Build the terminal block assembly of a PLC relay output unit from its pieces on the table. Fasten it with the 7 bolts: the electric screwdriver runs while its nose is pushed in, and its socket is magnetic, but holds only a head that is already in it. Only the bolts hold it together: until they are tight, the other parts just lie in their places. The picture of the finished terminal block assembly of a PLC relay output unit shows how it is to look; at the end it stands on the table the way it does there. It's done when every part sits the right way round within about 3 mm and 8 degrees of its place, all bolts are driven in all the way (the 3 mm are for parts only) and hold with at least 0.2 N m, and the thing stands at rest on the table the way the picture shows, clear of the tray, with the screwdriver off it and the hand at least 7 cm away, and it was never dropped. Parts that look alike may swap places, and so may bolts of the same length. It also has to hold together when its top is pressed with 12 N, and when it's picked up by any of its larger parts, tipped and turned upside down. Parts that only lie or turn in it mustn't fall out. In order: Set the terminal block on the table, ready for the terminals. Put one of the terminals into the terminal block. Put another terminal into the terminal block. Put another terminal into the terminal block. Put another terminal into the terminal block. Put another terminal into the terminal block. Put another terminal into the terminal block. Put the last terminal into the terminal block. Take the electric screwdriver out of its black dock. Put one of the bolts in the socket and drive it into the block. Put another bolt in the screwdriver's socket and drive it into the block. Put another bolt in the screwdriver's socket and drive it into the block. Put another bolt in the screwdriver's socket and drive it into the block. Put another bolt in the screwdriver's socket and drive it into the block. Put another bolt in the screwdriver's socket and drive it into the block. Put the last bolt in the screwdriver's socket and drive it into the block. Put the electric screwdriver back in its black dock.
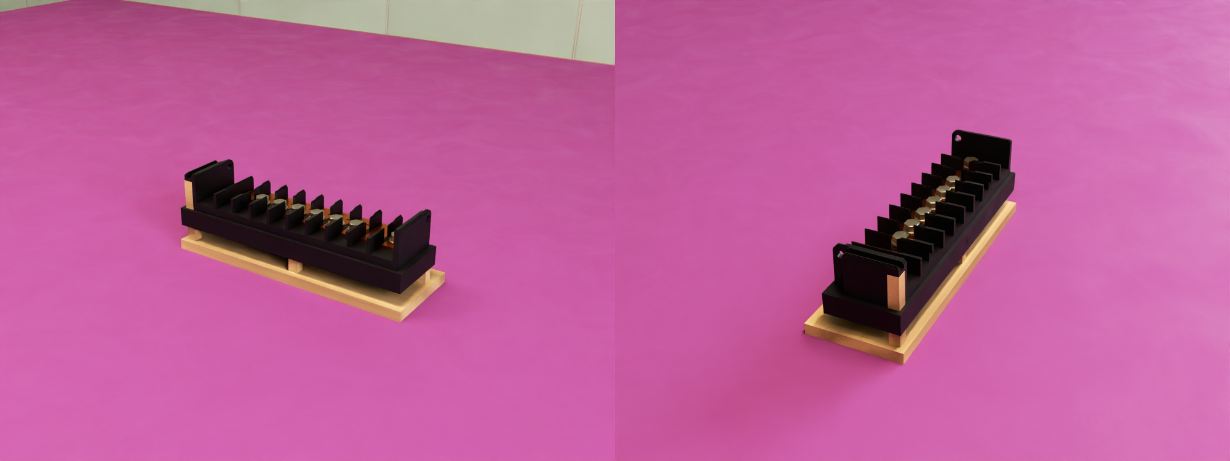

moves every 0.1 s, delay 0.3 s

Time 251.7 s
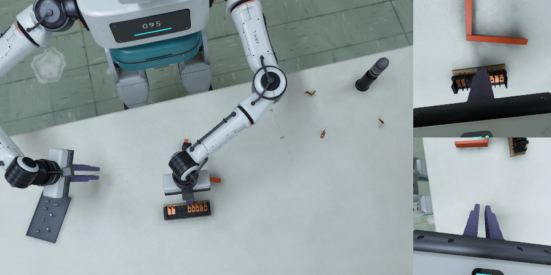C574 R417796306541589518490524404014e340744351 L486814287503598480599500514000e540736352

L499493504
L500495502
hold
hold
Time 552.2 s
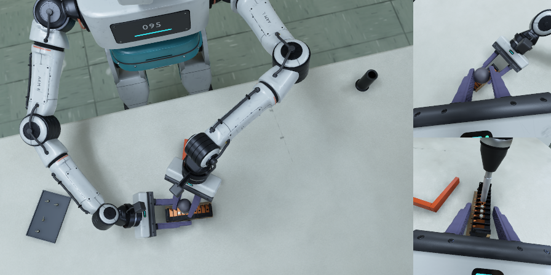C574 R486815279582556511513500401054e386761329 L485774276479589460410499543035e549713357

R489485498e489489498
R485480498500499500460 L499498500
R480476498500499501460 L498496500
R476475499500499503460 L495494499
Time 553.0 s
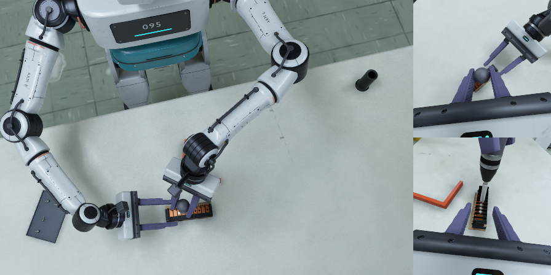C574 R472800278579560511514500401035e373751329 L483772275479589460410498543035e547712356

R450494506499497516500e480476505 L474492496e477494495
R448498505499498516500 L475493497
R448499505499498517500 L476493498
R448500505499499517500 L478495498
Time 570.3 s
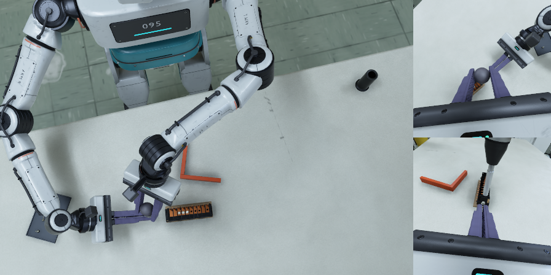C574 R460807275585551511513500401003e369757333 L462766272479589460410499543035e527709351

hold
hold
hold
hold
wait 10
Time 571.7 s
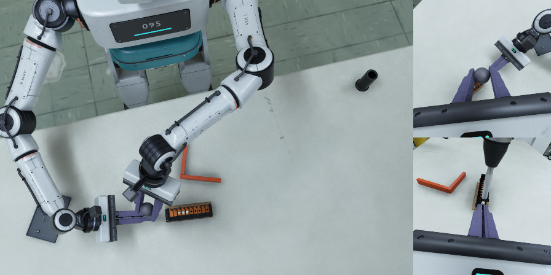C574 R460808275585551511513500401003e370757333 L462766272479589460410499543035e527709351

hold
R501500500
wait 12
L501500501500500501500
L501501501
L502503500500500501500
L503504501500500502500
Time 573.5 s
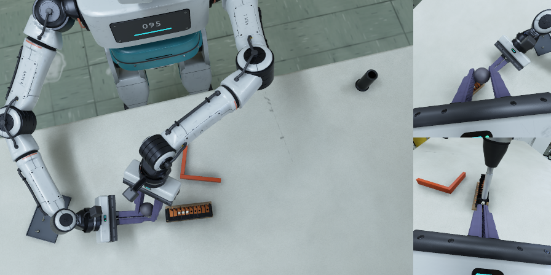C574 R460808275585551511513500401003e370757333 L462766272479589460410498543035e528709351

L503505501499500502500
L502504501499500502500
L502503501
L501502501500500501500
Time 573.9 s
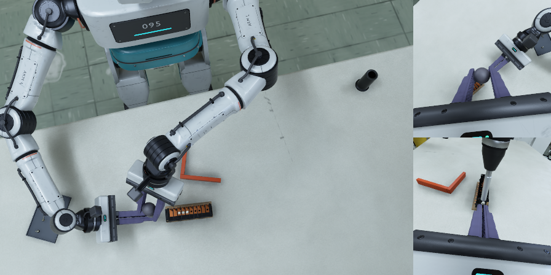C574 R461808275585551511513500401003e370757333 L463768272477588459410496543035e531710351

L500501500
L500501500
hold
L500500500
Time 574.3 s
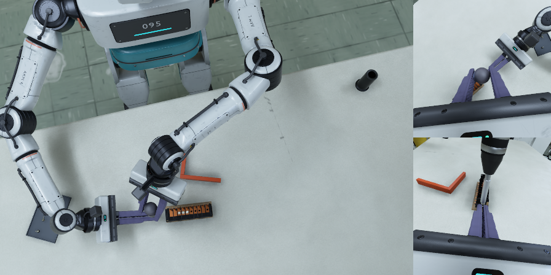C574 R461808275585551511513500401003e370757333 L463770272475588459410495543035e533711351

L500500500
L500501501
R500499500 L500501501
L499501500
R500498500 L499502500
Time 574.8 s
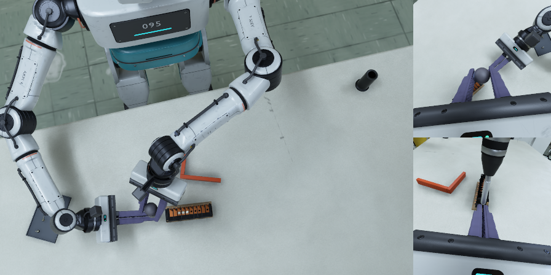C574 R460808275585551511513500401003e370757333 L463771272475588459410495543035e533712351

L500502499
L500502500
L501503500
L500503501
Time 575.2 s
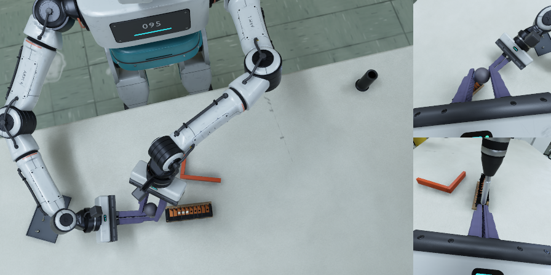C574 R460808275585552511513500401003e370757332 L463771272476588459410495543035e532712351

L500503501
L499504501
L499504500
L499505500
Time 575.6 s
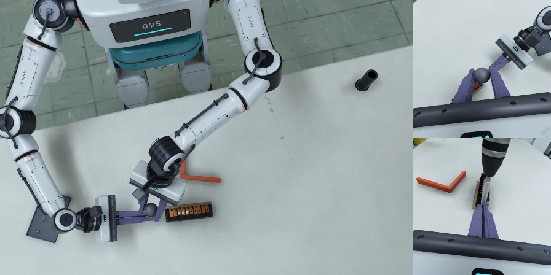C574 R460808275585552511513500401003e370757332 L463771272475588459410495543035e533712351

hold
L500503500
L501503501
hold
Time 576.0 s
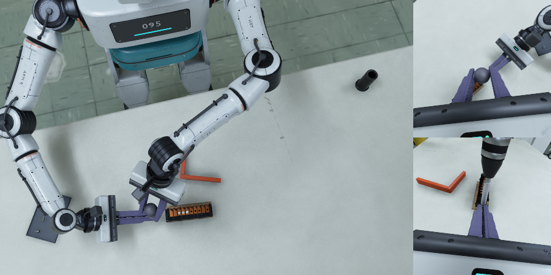C574 R460808275585552511513500401003e370757332 L463772272476588459410495543035e532712351

L500503501
L500502501
L500501500
L500500500
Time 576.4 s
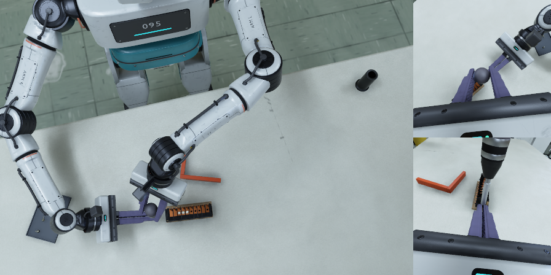C574 R460808275585552511513500401003e370757332 L463772272475588459410495543035e533713351

L500499500
hold
hold
hold
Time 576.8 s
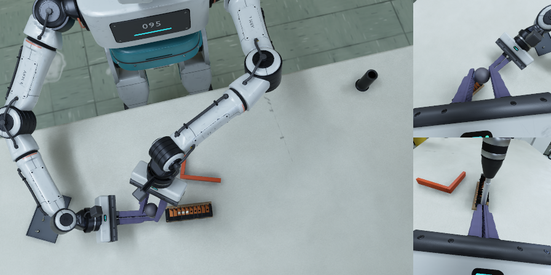C574 R461808275585552511513500401003e370757332 L463771272475588459410495543035e532712351

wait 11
L500499501
L500498501
L500496501
L500494500
L500491500
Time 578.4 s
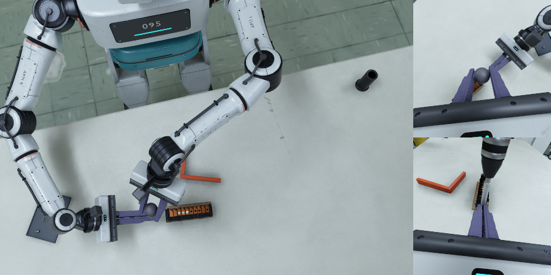C574 R460808275585552511513500401003e370757332 L463771272475588459410495543035e533712351

L500489501
L500489501
L500492500
R500502501
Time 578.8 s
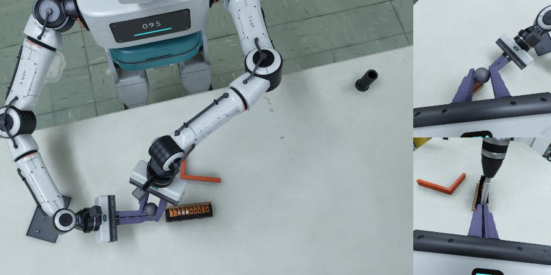C574 R461807275585551511513500401003e370757333 L463769272475588459410495543035e533711351

L500498500
hold
hold
hold
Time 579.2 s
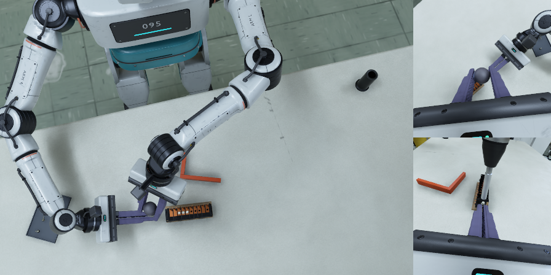C574 R460808275585551511513500401003e370757333 L463767272475588459410495543035e532710351

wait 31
L500500500
L500502500
L500505500
L500506500
L500504500
R500499500 L500501500
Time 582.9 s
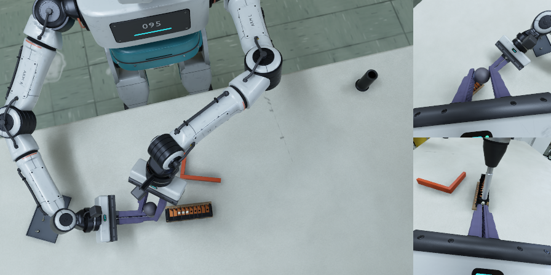C574 R460808275585551511513500401003e370757333 L463767272475588459410495543035e532711351

L500501500
L500501501
L499501501e498497500
L499501500
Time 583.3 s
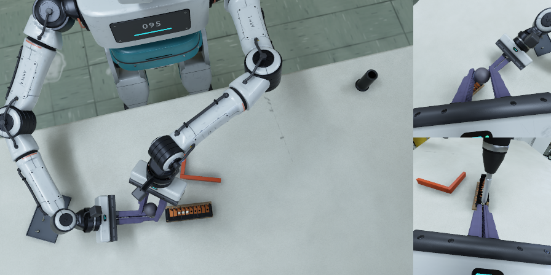C574 R460808275585551511513500401003e370757333 L463769272475588459410495543035e532712351

hold
L500500500
L500501501
hold
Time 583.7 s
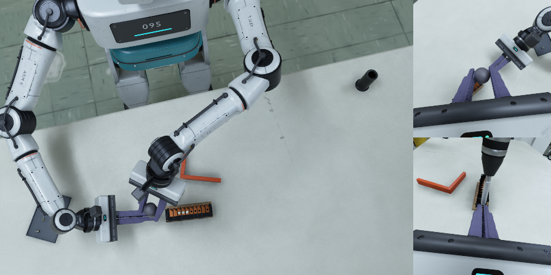C574 R460808275585551511513500401003e370757333 L463770272475588459410495543035e532712351

L500501501
L500502501
L500502500
L500503500
L501503500
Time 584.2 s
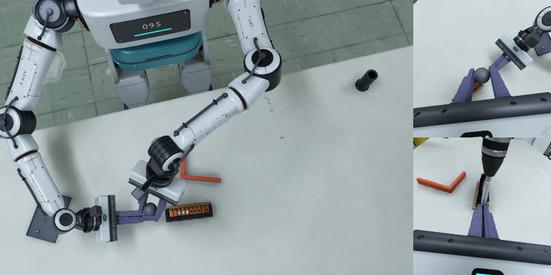C574 R460808275585552511513500401003e370757333 L463771272475588459410495543035e532712351

hold
L501503501
L500504501
hold
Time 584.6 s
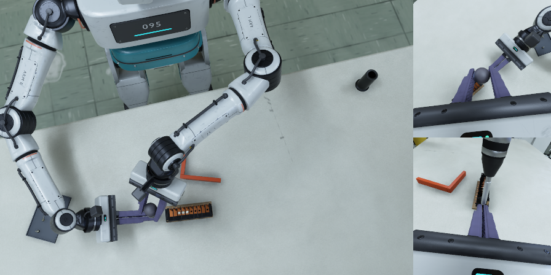C574 R460808275585552511513500401003e370757332 L463771272475588459410495543035e532712351

L499504500
L499505500
L501505500
hold
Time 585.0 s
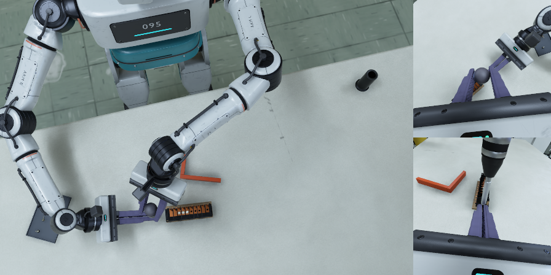C574 R460808275585552511513500401002e370757332 L463771272475588459410495543035e532712351

L501503500
L500502500
hold
L499501500
